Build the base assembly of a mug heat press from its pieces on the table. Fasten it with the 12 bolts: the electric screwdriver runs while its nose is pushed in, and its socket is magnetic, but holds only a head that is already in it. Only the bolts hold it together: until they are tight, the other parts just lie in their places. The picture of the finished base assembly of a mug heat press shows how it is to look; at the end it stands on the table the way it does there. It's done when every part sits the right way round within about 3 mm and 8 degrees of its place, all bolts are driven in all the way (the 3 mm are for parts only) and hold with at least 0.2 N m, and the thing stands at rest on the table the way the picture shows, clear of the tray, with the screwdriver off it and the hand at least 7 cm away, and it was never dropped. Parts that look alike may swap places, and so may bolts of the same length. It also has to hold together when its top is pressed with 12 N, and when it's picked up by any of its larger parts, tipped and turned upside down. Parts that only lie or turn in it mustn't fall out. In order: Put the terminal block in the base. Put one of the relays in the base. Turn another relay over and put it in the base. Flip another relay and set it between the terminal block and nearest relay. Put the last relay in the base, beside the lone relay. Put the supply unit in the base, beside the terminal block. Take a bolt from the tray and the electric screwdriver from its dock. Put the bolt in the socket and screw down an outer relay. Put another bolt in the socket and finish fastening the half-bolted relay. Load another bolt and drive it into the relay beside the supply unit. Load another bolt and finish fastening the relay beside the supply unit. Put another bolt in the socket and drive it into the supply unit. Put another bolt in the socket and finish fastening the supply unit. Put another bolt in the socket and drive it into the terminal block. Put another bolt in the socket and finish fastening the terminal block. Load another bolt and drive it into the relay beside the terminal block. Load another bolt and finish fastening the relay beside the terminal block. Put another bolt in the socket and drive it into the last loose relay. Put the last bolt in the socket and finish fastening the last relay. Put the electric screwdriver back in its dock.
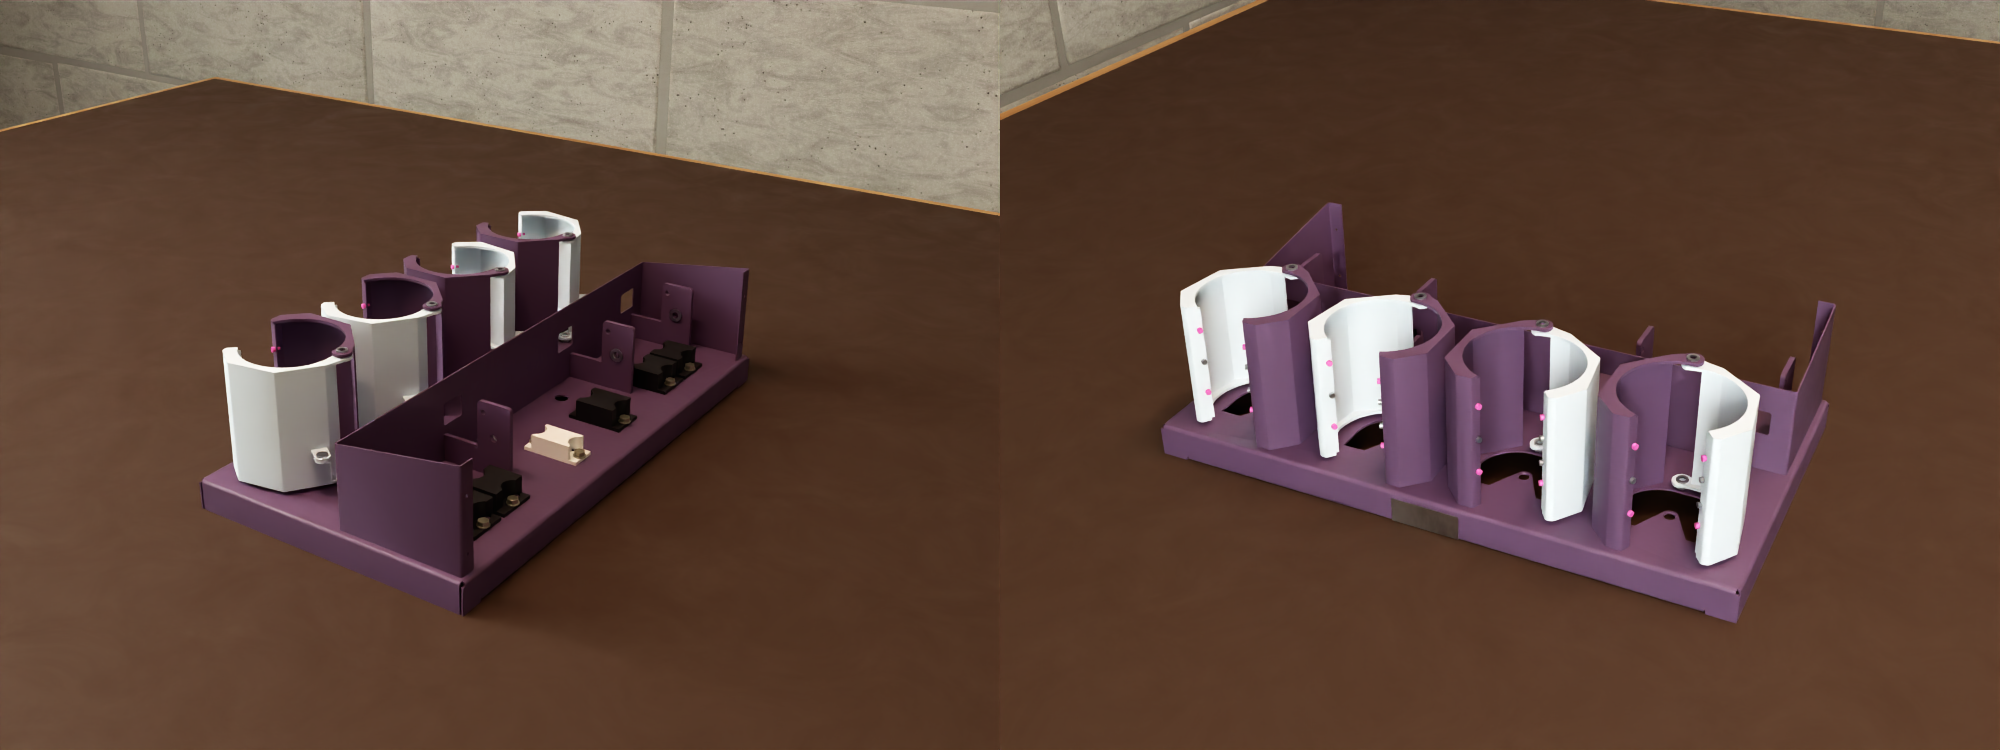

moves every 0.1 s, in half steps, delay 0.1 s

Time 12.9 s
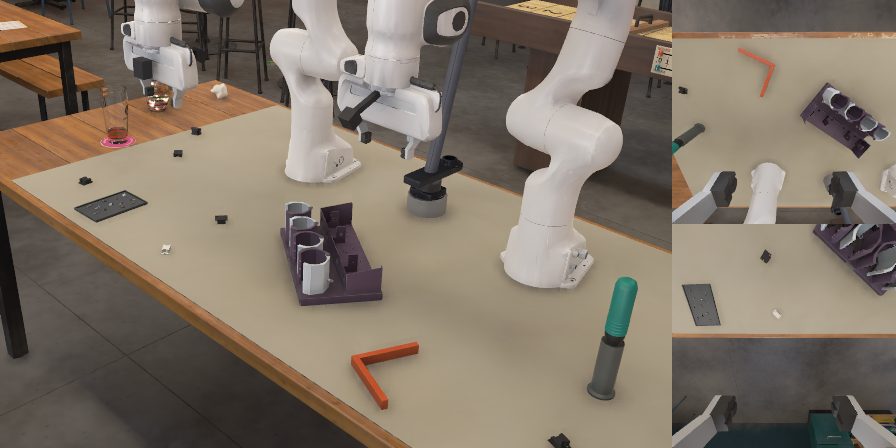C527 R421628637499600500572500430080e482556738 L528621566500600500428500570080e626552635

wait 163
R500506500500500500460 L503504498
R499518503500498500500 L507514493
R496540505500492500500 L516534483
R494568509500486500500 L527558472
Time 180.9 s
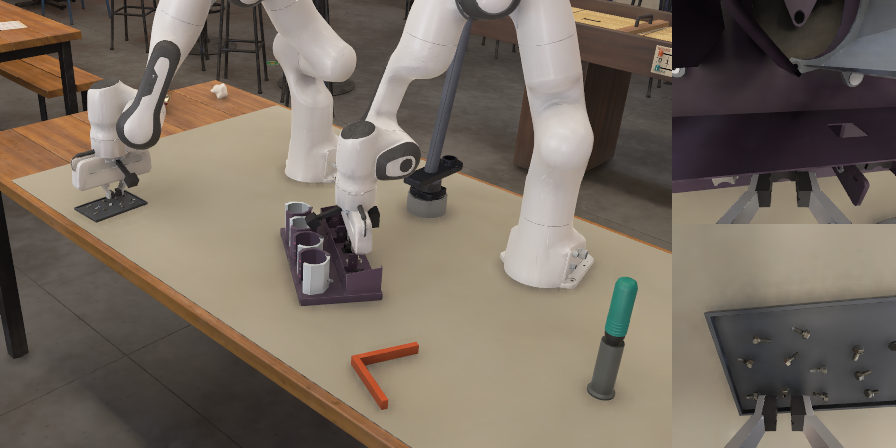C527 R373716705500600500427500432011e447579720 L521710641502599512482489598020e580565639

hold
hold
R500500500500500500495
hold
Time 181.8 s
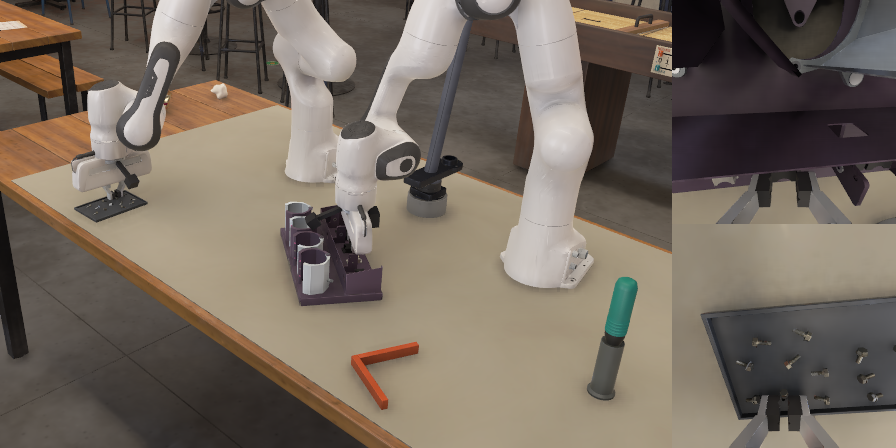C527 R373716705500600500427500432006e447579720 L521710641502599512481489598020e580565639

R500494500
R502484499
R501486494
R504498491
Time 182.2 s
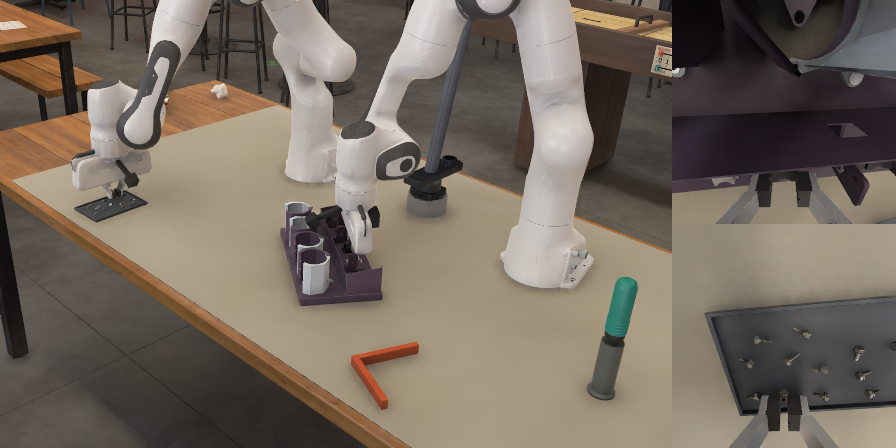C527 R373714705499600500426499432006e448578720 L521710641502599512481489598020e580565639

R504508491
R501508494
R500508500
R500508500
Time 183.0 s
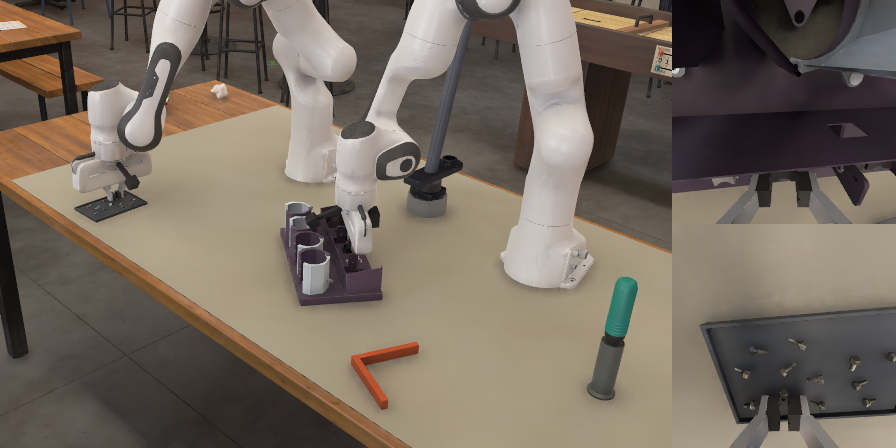C527 R373716703500600500427500432006e447579719 L521710641502599512481489598020e580565639

hold
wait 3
R500494500
R498486501
R494484506
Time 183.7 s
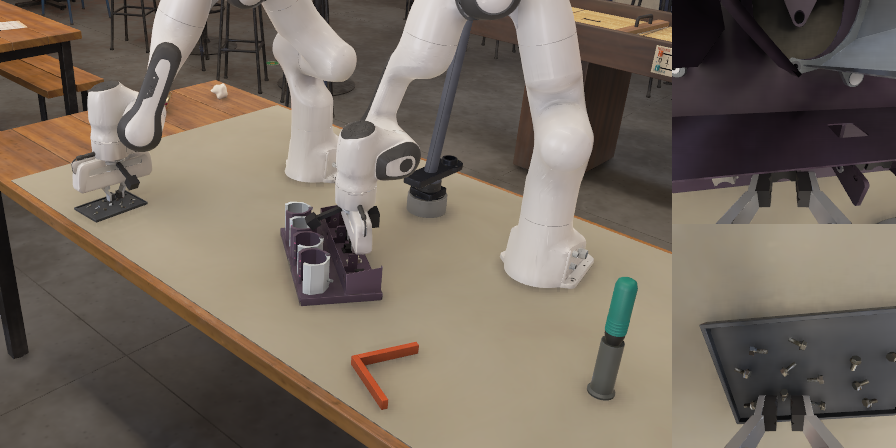C527 R373716703500600500426500432011e448579719 L521710641502599512481489598020e580565639

R491488512
R493494511
hold
R500500500
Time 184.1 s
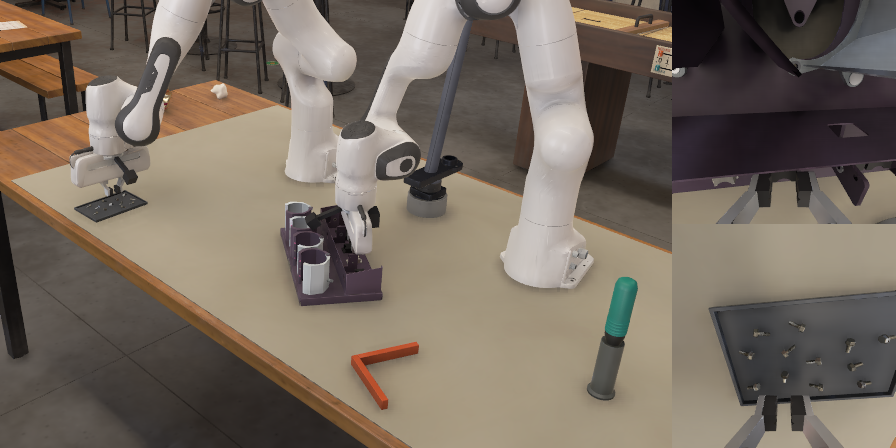C527 R372713705500600500426500432011e448578720 L521710641502599512482489598020e580565639

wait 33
R500500500500500500503 L498504501503500501514
R501506497500504500500 L498504501503500501509
R504512495500510500500 L498504501500500500500
R506514494500508500495
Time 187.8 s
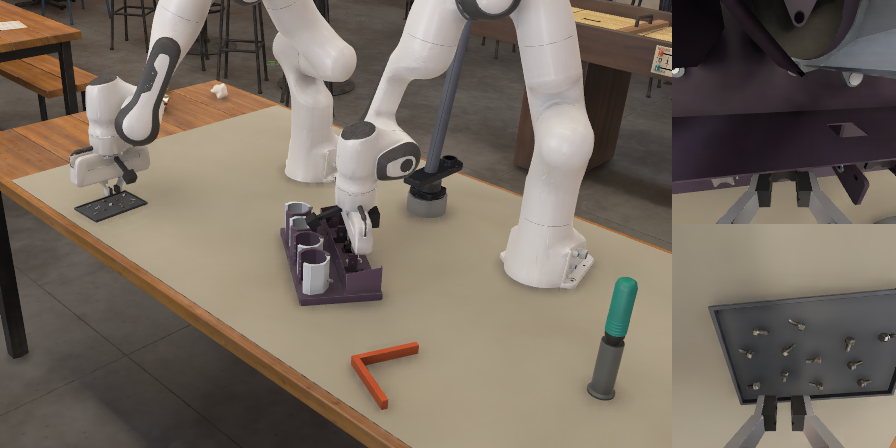C527 R372714705500600500425500434014e448578720 L521710641501599513481488598028e580565638

R503510498
R500506500 L500498500
R498504501
R500504500
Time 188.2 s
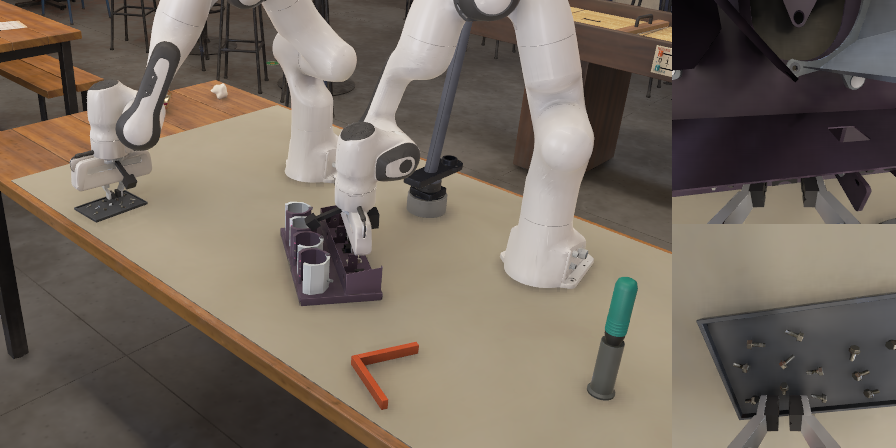C527 R373716704500600500423500436008e447579719 L521711641502599512482488598029e579565638

R500506500
hold
R498502501
R498500501500500500492
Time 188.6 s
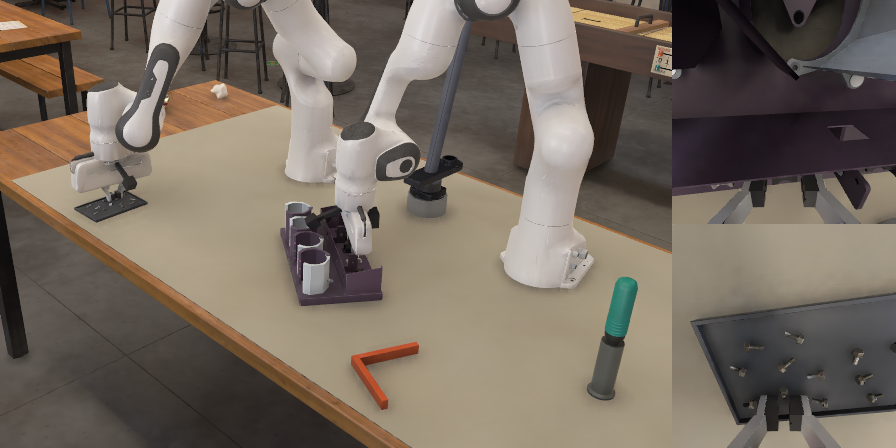C527 R373717704500600500423500436008e447580719 L521711641502599512482488598029e579565638

R500500500
hold
hold
hold
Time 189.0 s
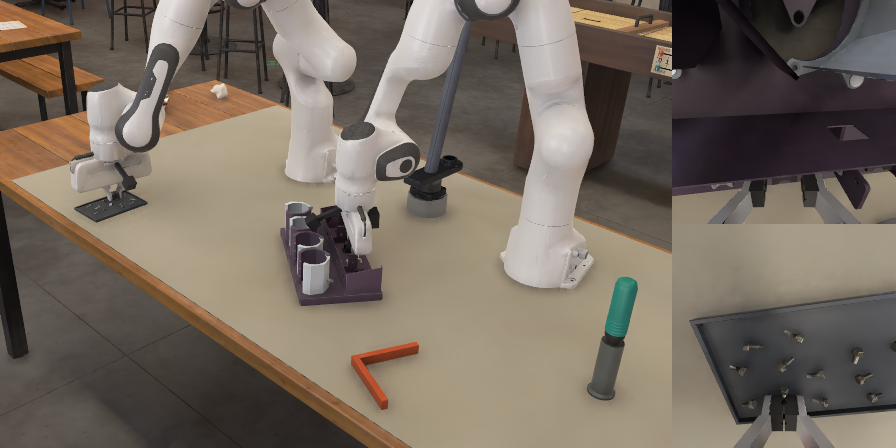C527 R372717704500600500423500436002e447580719 L521711641502599512482488598029e580565638

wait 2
R500494500
R500488500
R500484500
R501486502
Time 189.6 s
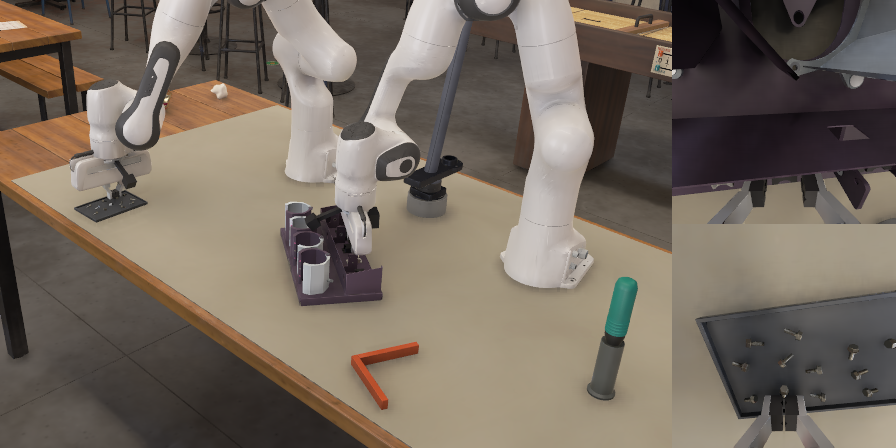C527 R372715704500600500423500436002e447579719 L521711641502599512482488598029e580565638

R501490502
hold
hold
hold
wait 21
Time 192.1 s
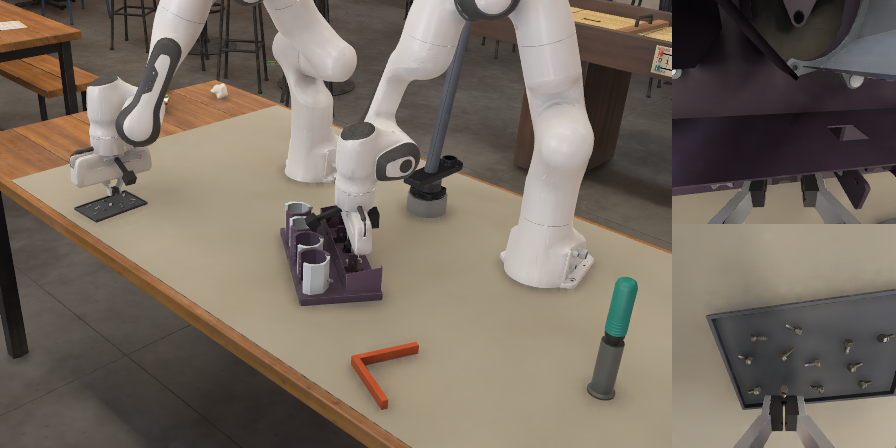C527 R373714705500600500423500436002e449578720 L521711641502599512482488598029e580565638

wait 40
L500494500
L502484499
L502466499
L504450500500500500533
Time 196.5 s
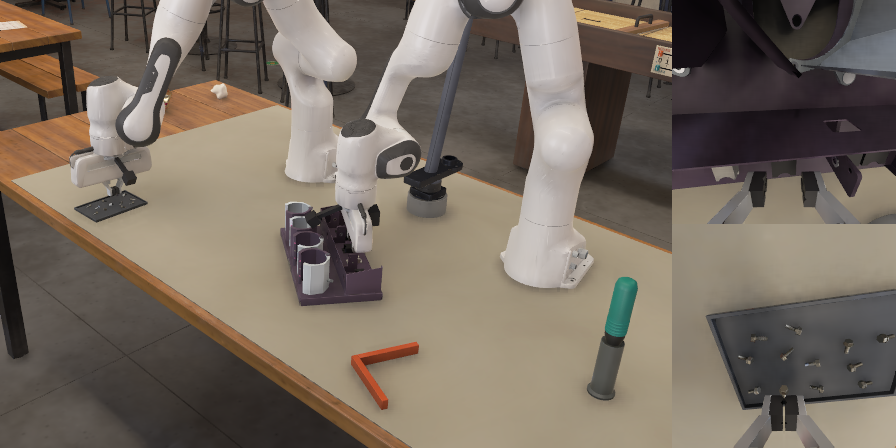C527 R373714705500600500423500436002e449578720 L521707641502599512482488598029e583563638

L506434499500498500500
L510426496
L513434471499496498500
L521454435499494498500
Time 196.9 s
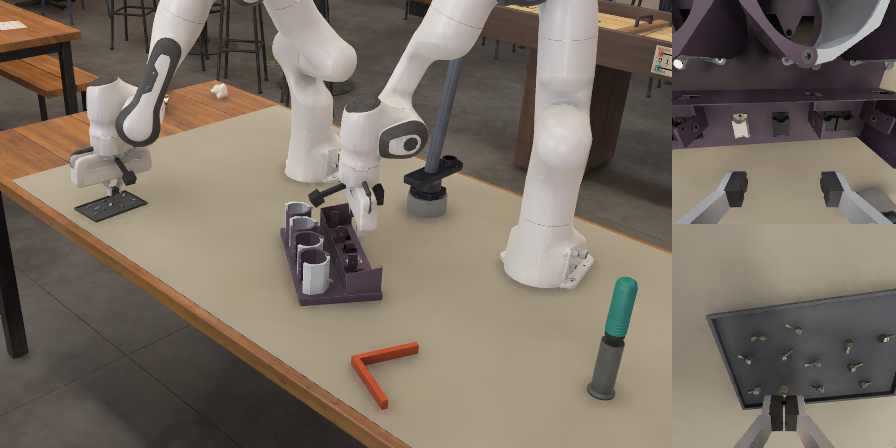C527 R373714705500600500423500436002e448578720 L523694640501599512481489597062e594558636

L528470408499494498500
L530474399499492498500
L530476397499490498500
L531476394499490498500
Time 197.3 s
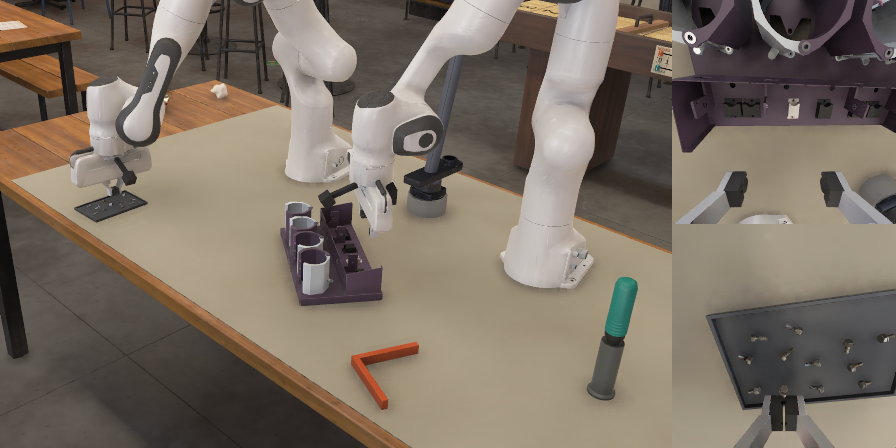C527 R373714705500600500423500436002e449578720 L528688621501599511475490596062e606554629

L532476396499490498500
L531474398496490498500
L530474399496488498500
L528474398496488498500
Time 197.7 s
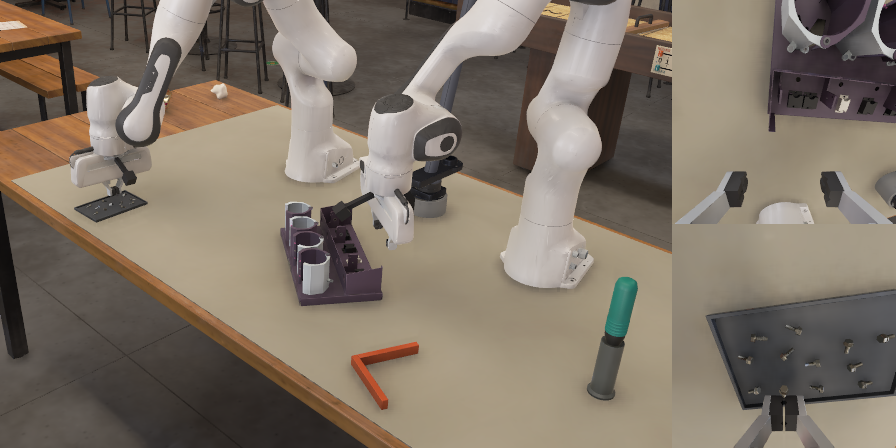C527 R373714705500600500423500436002e448578720 L535682600501599510468491594062e615553625

L527474396497486499500
L527474396496486500500
L532476400494486499500e517502485
L540474405496486498500
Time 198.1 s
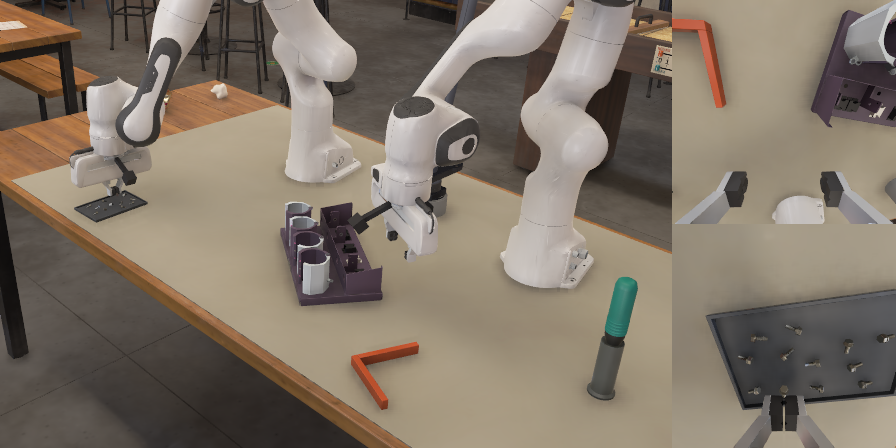C527 R373714705500600500423500436002e449578720 L541677578500600508459493591062e620553622

L550472410496486498500
L558472415497486499500
L570472424496484500500
L581472433494484499500
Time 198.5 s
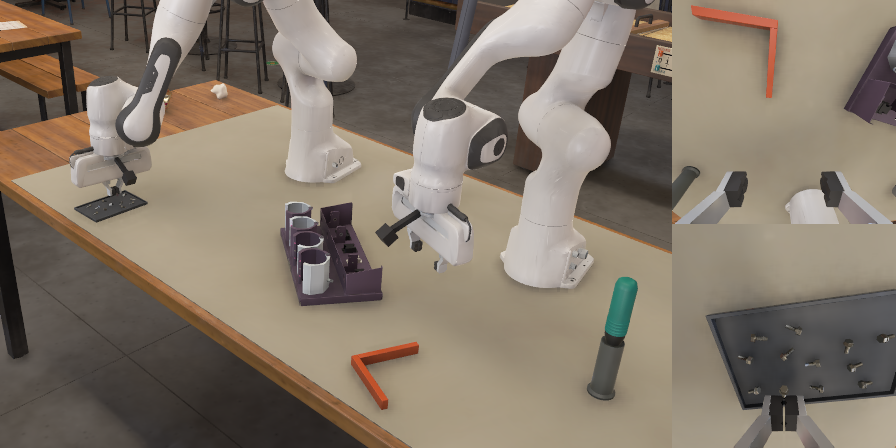C527 R373714705500600500423500436002e449578720 L555671558500600506449495586062e627553621

L590472447496486498500
L596474454497486499500
L602474463497488499500
L605474468497488499500
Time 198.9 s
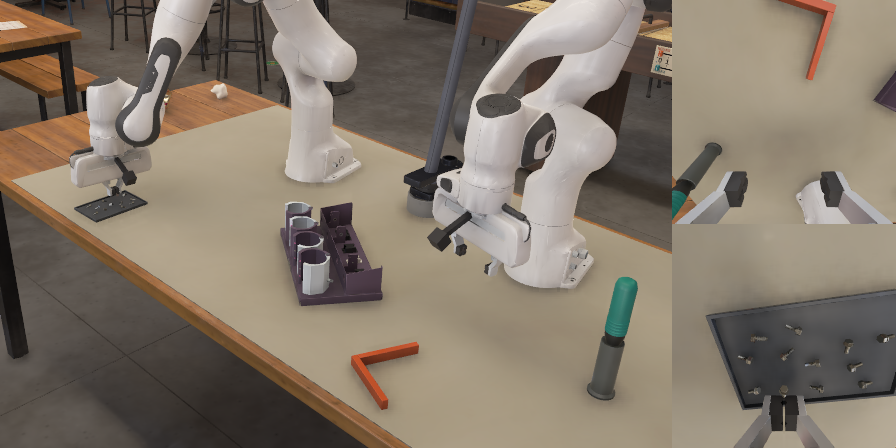C527 R373714705500600500423500436002e448578720 L575665548500600504441497580062e640554626

L605472468497488499500e558514537
L601472466497488499500
L599474467499490498500
L599474467498490497500
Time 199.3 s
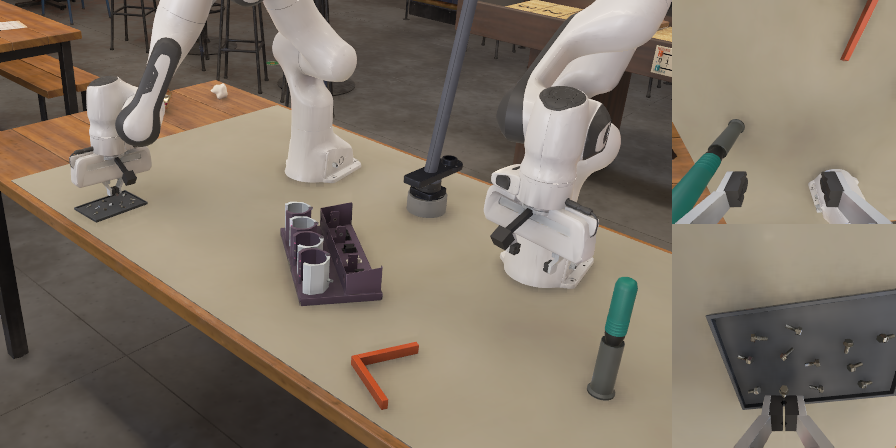C527 R373714705500600500423500436002e448578720 L594660542499600502435498576062e649556632

L598474465498490497500
L596474464497492499500
L593476464498494501500e515508512
L591478465499494498500
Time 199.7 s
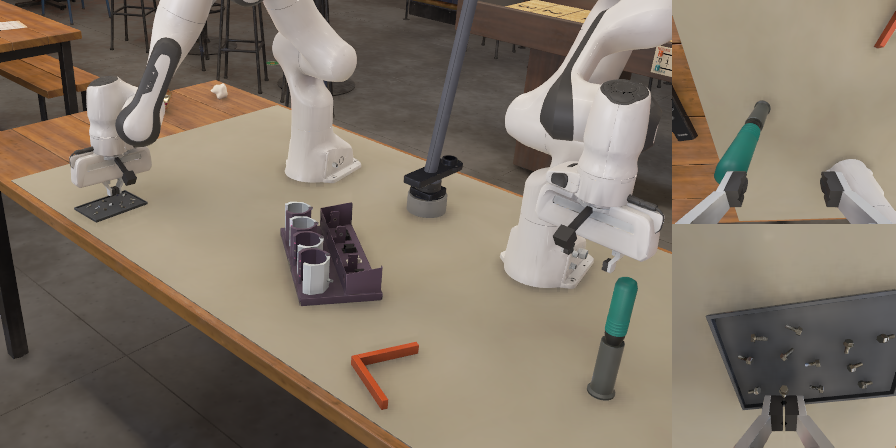C527 R373714705500600500423500436002e449578720 L617654533499600501430499572062e654559639

L574484471
L549488481499498498500
L526494489
hold
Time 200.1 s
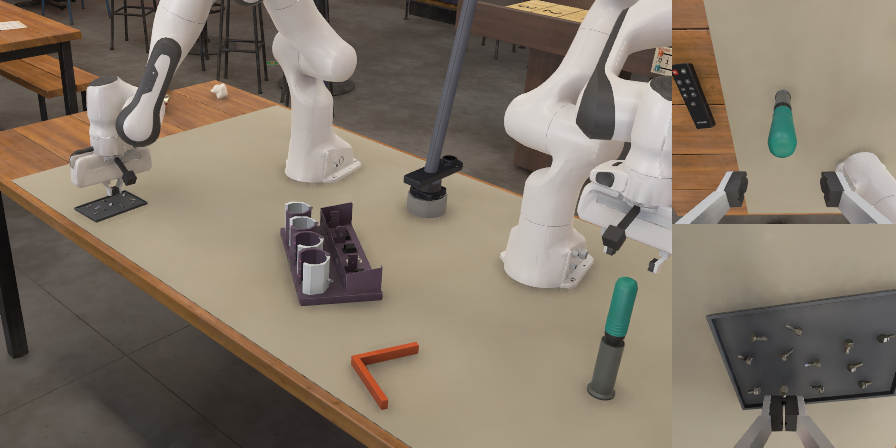C527 R373714705500600500423500436002e449578720 L628651529499600500429499570062e655559639

L499500498
hold
hold
L500500500
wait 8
L499512503
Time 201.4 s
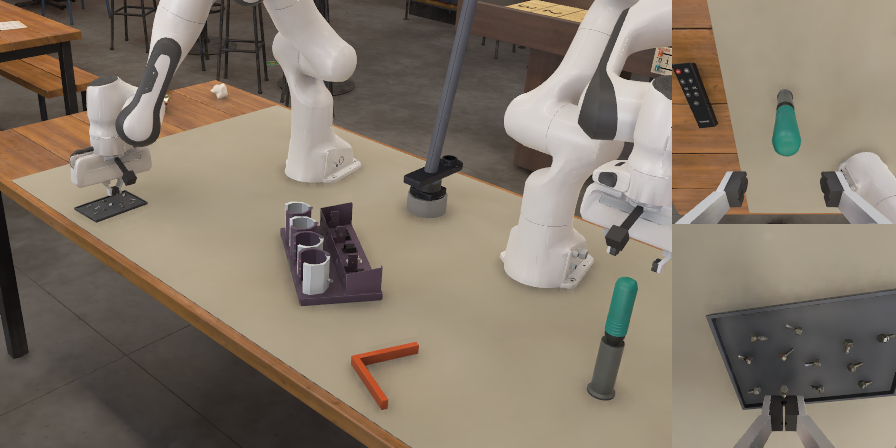C527 R373714705500600500423500436002e449578720 L629651529500600500429500570062e654559639

L499526503
L498546504
L497558502
L497560502
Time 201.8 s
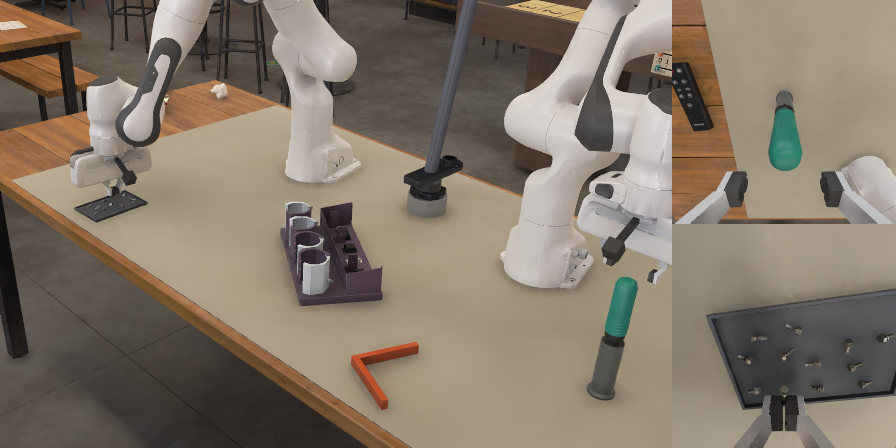C527 R373714705500600500423500436002e449578720 L628658529500600500429500570062e653558637

L498552501
L498540501e488496472
L500528500
L499518498
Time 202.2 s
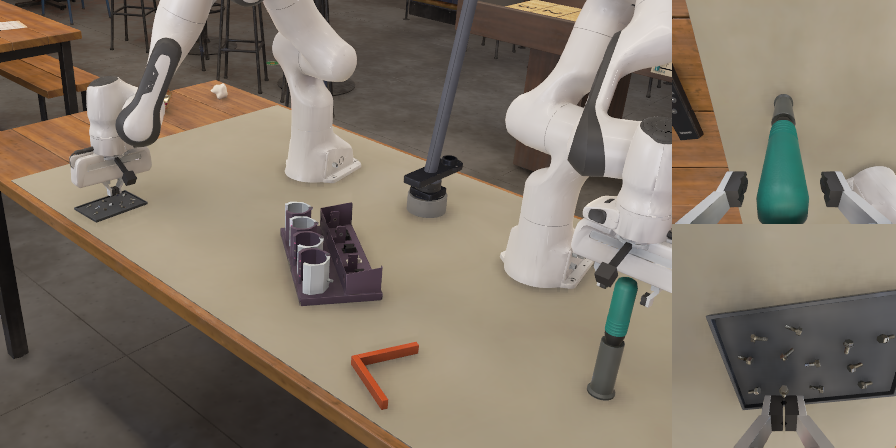C527 R373714705500600500423500436002e449578720 L628668530500600500429500570062e648556630

L500510500
L500506500
L500504500
L500504500
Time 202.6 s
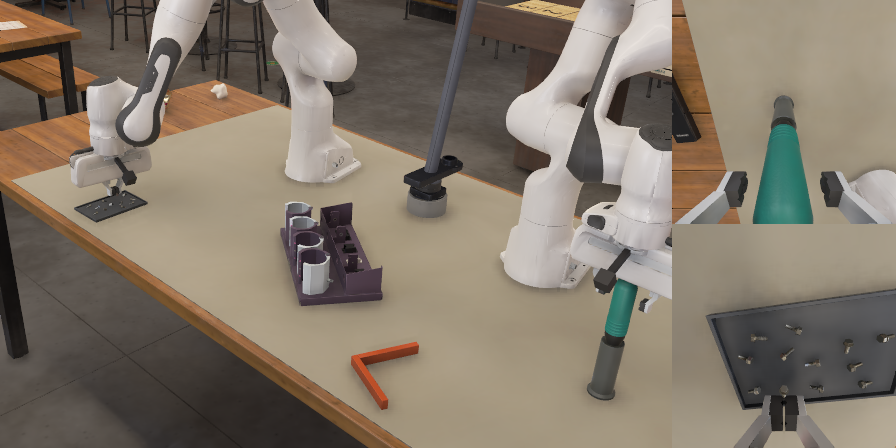C527 R373714705500600500423500436002e449578720 L628670529500600500429500570062e647556628

L500504500
hold
hold
L500500500500498500460
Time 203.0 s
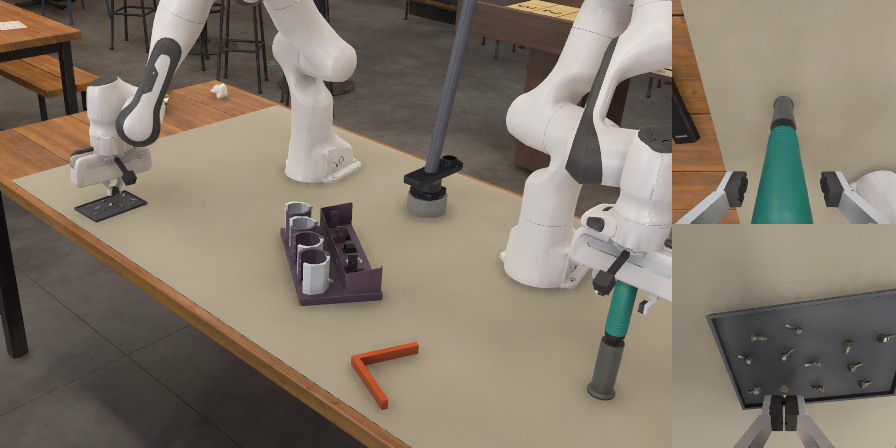C527 R373714705500600500423500436002e449578720 L628671529500600500429500570062e647556627

L500500500500498500460
L500500500500500500460
L502500499500502500460
L500500500500500500490
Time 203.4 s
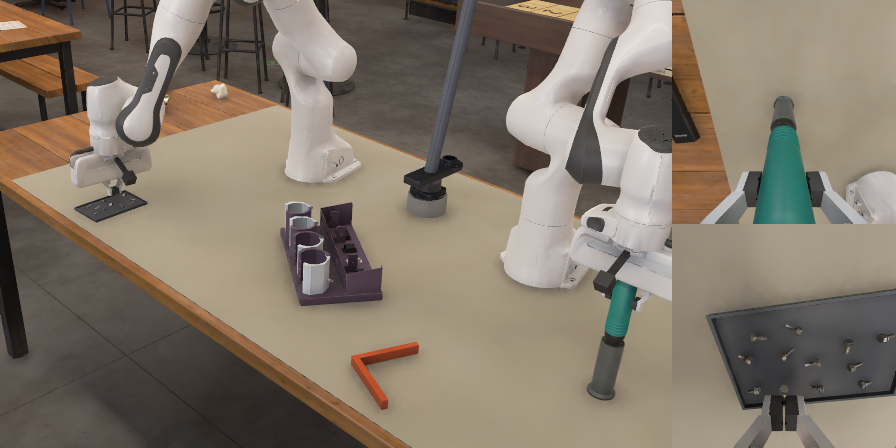C527 R373714705500600500423500436002e449578720 L628671529500600500428500570036e647556627

L500500500500500500490
L500500500500500500490
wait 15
R500498500 L500498500
R500486500497500499500 L500488500
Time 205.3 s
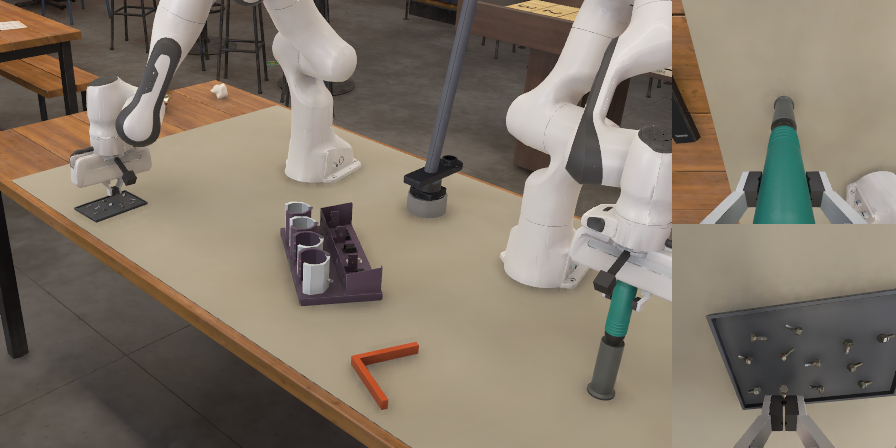C527 R373714705500600500423500436002e449578720 L628671529500600500428500570036e646556627

R508472497493502497500 L501474502
R530462488488502491500 L503456501
R558458476482500485500 L502438499
R576454467473502479500 L499416498
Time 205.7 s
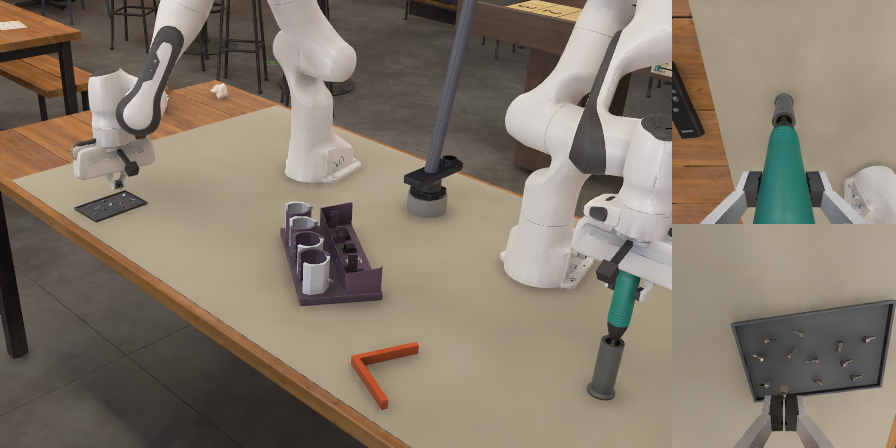C527 R379706702505600491423498436002e453571726 L628663530500600500428500570036e651557633

R585454462467502473500 L499398498
R591460460459502469500 L496390500
R596468457456502466500 L485398507e525516536
R600474457454502463500 L455426523
